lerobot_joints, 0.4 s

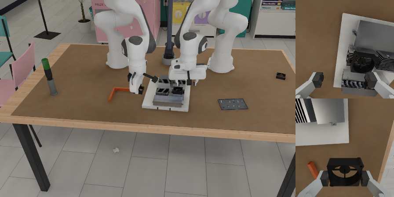R joints 27 17 -1 131 0 32 -59, 541 -129 125, -1 0 -100, 99 -11 -1, 52. L joints 35 9 -5 144 2 27 -145, 467 129 121, 0 0 -100, 12 -99 0, 75. Camera 1746 107 939, -80 -12 -59, -13 99 -3
{"right_j1.pos": 26.6, "right_j2.pos": 16.9, "right_j3.pos": -1.0, "right_j4.pos": 130.8, "right_j5.pos": 0.3, "right_j6.pos": 32.4, "right_j7.pos": -58.7, "right_grip.pos": 65, "left_j1.pos": 34.8, "left_j2.pos": 9.2, "left_j3.pos": -5.0, "left_j4.pos": 143.8, "left_j5.pos": 1.8, "left_j6.pos": 27.1, "left_j7.pos": -144.5, "left_grip.pos": 94}

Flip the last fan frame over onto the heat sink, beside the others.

{"right_j1.pos": 33.2, "right_j2.pos": 15.9, "right_j3.pos": 2.4, "right_j4.pos": 131.9, "right_j5.pos": -1.6, "right_j6.pos": 32.3, "right_j7.pos": -49.6, "right_grip.pos": 56, "left_j1.pos": 29.8, "left_j2.pos": 7.2, "left_j3.pos": -9.5, "left_j4.pos": 147.8, "left_j5.pos": 3.4, "left_j6.pos": 25.7, "left_j7.pos": -138.0, "left_grip.pos": 94}
